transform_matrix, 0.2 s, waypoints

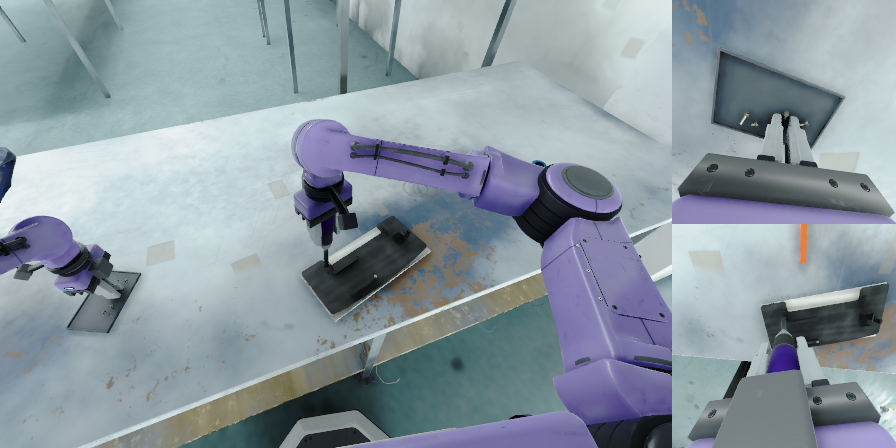R 484 -37 179, 1 0 -100, 50 -87 0, 37. L 503 467 16, -1 -4 -100, 100 -5 0, 11. Base. Camera 125 -10 660, 61 -8 -78, -14 -99 0
right matrix: 0.867 0.498 0.006 0.484 0.498 -0.867 0.003 -0.037 0.006 0.000 -1.000 0.179; gripper: 0.037
left matrix: 0.054 0.998 -0.006 0.503 0.998 -0.055 -0.040 0.467 -0.040 -0.004 -0.999 0.016; gripper: 0.011
base: 0.000 0.000 0.000

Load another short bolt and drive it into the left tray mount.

right matrix: 0.867 0.498 0.007 0.484 0.498 -0.867 0.004 -0.037 0.008 0.000 -1.000 0.180; gripper: 0.001
left matrix: 0.040 0.999 -0.004 0.503 0.998 -0.040 -0.039 0.467 -0.040 -0.003 -0.999 0.016
